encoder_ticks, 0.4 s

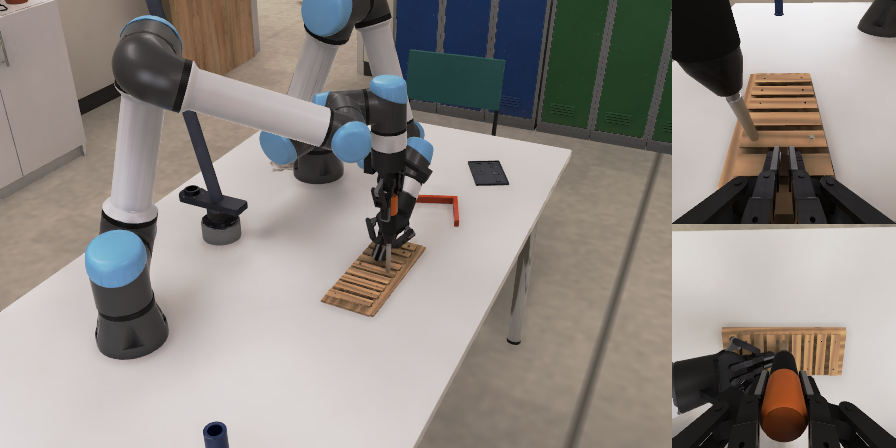R joints 34 15 97 112 91 35, 463 12 193, 2 0 -100, -2 -100 0, 33. L joints 7 23 138 168 40 99, 428 54 40, -2 -77 -64, -100 2 0, 8. Camera 1014 -1300 1013, -40 76 -52, 89 45 -2
2437,2216,3147,3321,3080,2447,33,2126,2313,3622,3964,2501,3170,8

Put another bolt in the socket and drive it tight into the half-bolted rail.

2436,2218,3153,3331,3079,2446,15,2130,2324,3621,3975,2510,3176,9
